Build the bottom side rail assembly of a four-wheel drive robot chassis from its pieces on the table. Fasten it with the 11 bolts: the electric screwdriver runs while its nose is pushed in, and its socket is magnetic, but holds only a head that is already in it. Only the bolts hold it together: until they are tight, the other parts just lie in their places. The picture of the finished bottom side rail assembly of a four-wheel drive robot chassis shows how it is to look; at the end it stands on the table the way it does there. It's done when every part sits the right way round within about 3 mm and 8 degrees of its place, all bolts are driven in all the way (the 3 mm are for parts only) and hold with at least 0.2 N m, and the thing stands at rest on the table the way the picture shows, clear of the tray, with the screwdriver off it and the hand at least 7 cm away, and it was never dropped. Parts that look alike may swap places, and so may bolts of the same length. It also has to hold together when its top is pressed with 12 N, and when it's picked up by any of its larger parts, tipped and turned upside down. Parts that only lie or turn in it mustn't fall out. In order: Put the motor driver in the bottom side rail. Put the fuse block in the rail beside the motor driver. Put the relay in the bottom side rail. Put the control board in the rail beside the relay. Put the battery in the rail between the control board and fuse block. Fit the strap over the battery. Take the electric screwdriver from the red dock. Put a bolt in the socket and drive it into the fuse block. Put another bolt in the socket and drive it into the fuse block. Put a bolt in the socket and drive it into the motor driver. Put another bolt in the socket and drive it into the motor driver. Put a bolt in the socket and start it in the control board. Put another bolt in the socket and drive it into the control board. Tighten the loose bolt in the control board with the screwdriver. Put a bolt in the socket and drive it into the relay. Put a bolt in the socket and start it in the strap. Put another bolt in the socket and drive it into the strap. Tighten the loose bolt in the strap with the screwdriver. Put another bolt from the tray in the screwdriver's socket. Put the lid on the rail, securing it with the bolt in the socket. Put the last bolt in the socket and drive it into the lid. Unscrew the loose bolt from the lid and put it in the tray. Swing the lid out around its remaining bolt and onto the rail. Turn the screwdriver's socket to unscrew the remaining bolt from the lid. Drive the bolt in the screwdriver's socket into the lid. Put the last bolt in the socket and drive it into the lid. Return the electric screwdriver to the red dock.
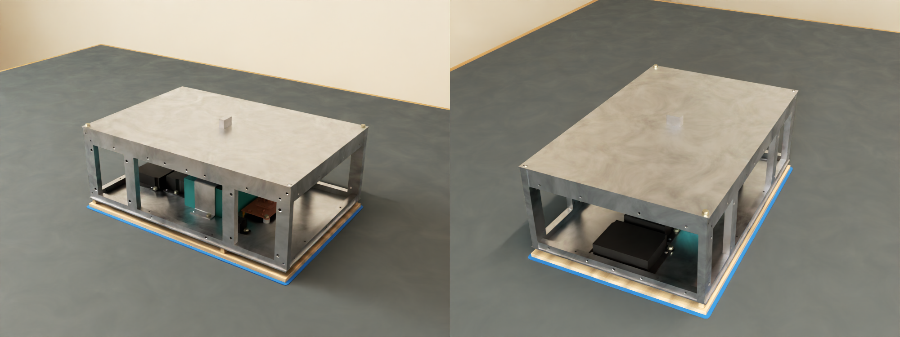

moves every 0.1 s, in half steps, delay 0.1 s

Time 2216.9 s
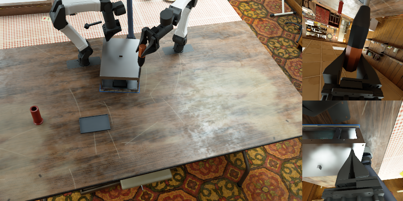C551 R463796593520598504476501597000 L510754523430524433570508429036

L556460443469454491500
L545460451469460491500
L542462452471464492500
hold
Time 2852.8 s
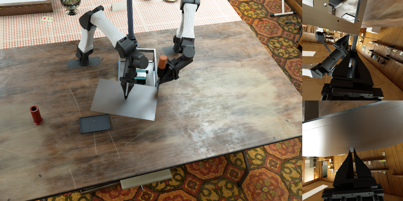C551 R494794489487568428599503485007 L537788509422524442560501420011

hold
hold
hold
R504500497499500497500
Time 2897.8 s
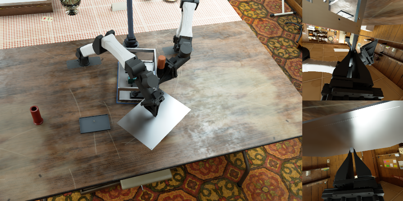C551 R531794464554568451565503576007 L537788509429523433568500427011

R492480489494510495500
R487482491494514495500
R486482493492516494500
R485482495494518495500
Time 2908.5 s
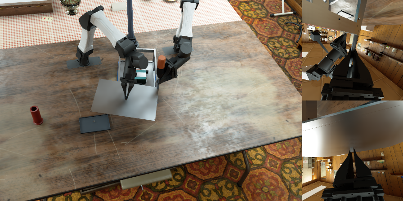C551 R494794489488568428599503486007 L537788509429523434568500427011

R490490515495518497500
R490490515495516497500
R492490516494516499500
R492490516494516499500
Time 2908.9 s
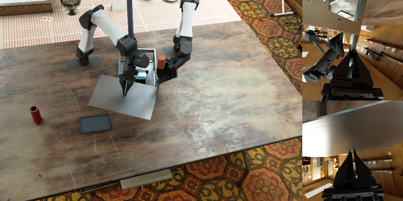C551 R492794493480568430597503476007 L537788509429523434568500427011

R494490517494516499500
R495492515496516500500
R496492516496518500500
R496492516496516498500
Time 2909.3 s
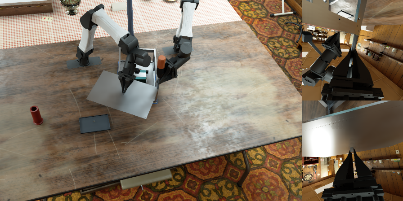C551 R491794497474568432594503467007 L537788509429523434568500427011

R496492516495516497500
R496492516494516499500
R495490518494516499500
R495490518496516500500
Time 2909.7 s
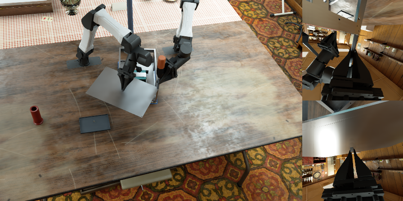C551 R490794502466568435590504457007 L537788509429523434568500427010

R496490521496516500500
R495492520496516500500
R495494515496514500500
hold
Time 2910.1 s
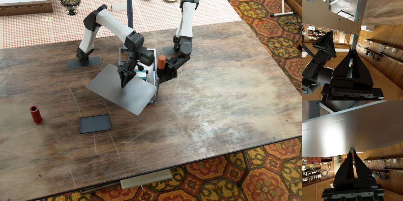C551 R489794506460568439585504448007 L537788509429523434568500427010

hold
hold
hold
hold
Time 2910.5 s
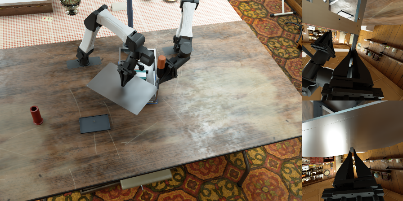C551 R489794507459568440584503446007 L537788509429523434568500427011

hold
hold
hold
hold
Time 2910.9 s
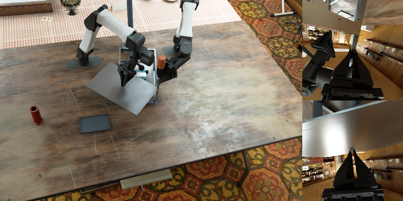C551 R489794507459568440584503446007 L537788509429523434568500427011

hold
hold
hold
hold
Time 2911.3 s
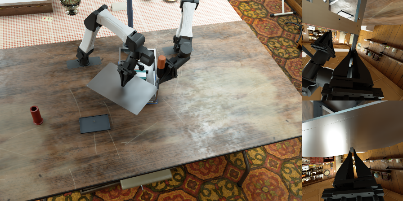C551 R489794507459568440584503446007 L537788509429523434568500427011

hold
hold
hold
hold
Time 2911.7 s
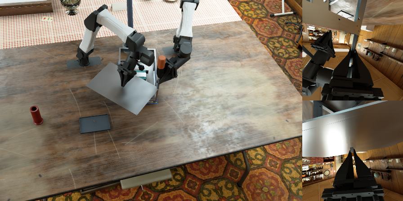C551 R489794507459568440584503446007 L537788509429523434568500427011

hold
hold
hold
hold
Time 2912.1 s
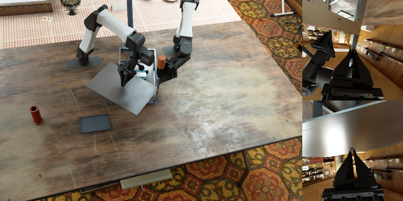C551 R489794507459568440584503446007 L537788509429523434568500427011

hold
hold
hold
hold
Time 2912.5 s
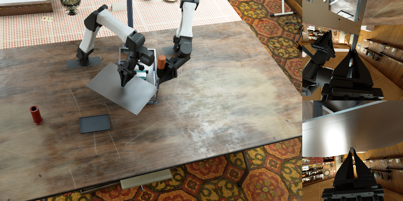C551 R489794507459568440584503446007 L537788509429523434568500427011

hold
hold
hold
hold
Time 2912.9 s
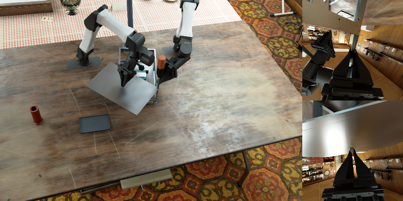C551 R489794507459568440584503446007 L537788509429523434568500427011

hold
hold
hold
hold
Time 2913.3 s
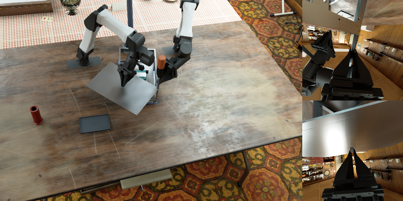C551 R489794507459568440584503446007 L537788509429523434568500427011

hold
hold
hold
hold
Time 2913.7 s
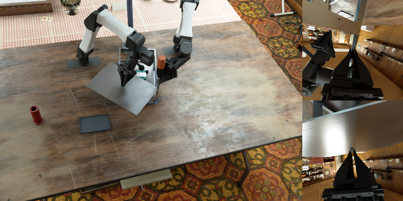C551 R489794507459568440584503446007 L537788509429523434568500427011

hold
hold
hold
hold
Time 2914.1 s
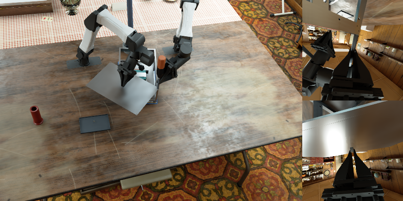C551 R489794507459568440584503446007 L537788509429523434568500427011

hold
hold
hold
hold
